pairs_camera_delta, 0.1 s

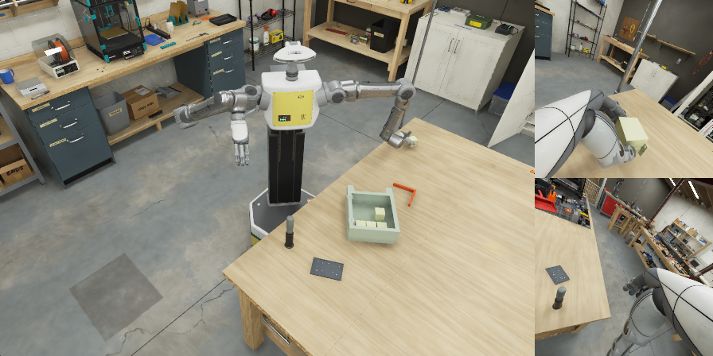R -100 -107 1642, 1 74 68, 9 67 -73, 104, tips 9 -10 133, 25 112 135, 7 113 135, -11 113 131. L 938 -242 2468, 83 29 47, 21 63 -75, 41, tips 14 -23 134, 26 -80 135, 7 -80 135, -11 -47 60. Base. Camera 1554, -1 -74 -68

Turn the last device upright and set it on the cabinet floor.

R: position x=+0 y=+0 z=+0 rotation rx=+0.0 ry=+0.0 rz=-0.1 | L: position x=+0 y=+1 z=-22 rotation rx=-7.7 ry=+1.6 rz=-9.7 grip=-15 thumb thumb_x=+3 thumb_y=-40 thumb_z=-15 index index_x=-2 index_y=+22 index_z=-5 middle middle_x=-1 middle_y=+21 middle_z=-7 ring ring_x=+0 ring_y=+0 ring_z=+0 | base forward=+0 left=+0 turn_left=+0.0
